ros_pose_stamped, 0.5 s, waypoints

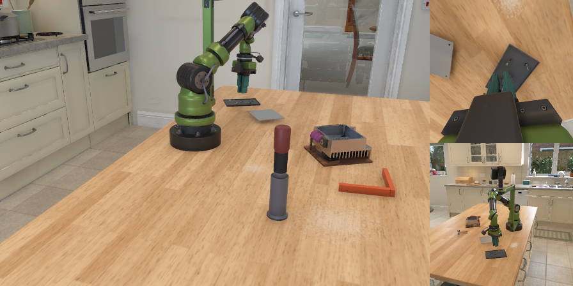R 28 480 66, -2 -10 -100, -92 40 -2, 11. Camera 464 -1164 485, -30 88 -36, 95 32 0
pose: {position: {x: 0.0283, y: 0.4798, z: 0.0664}, orientation: {x: 0.546, y: -0.836, z: 0.034, w: 0.037}}
gripper: {position: 0.0110}

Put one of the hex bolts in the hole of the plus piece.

pose: {position: {x: 0.0110, y: 0.4900, z: 0.0419}, orientation: {x: 0.607, y: -0.794, z: 0.022, w: 0.029}}
